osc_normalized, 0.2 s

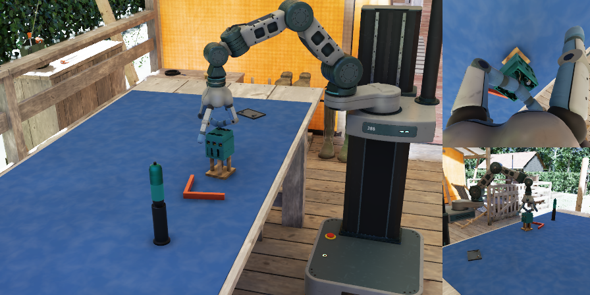R 409 -502 155, 0 0 -100, 17 99 0, 0, tips 0 -7 128, 113 0 147, 0 8 128, -115 0 146. Base. Camera 1994 89 823, -86 -32 -40, -33 94 -3

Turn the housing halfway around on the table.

[0.005, -0.005, 0.027, 0.000, 0.000, 0.000, 1.00, 0.000, 0.000, 0.000, -0.008, 0.000, 0.001, 0.000, 0.000, 0.000, -0.016, 0.000, -0.019, 0.000, 0.000, 0.000]
